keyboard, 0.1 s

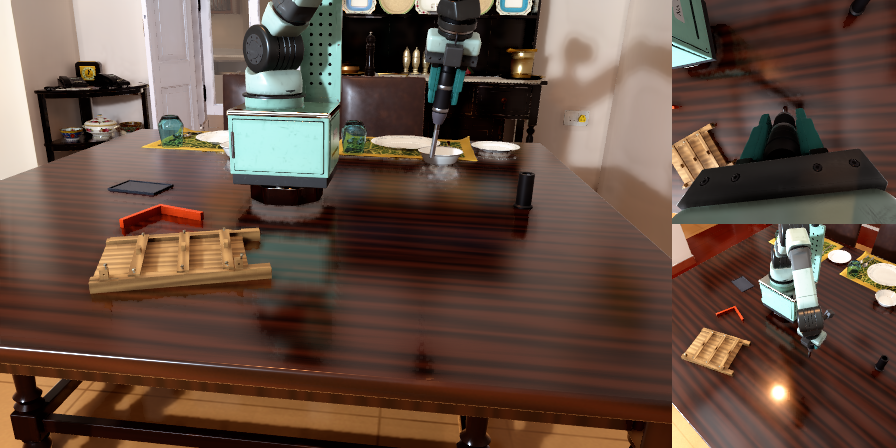R 213 121 1127, -5 94 33, 99 8 -8, 34. Camera 429, 0 33 94, 100 -1 0

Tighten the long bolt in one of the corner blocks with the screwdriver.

> a19 s13 x10
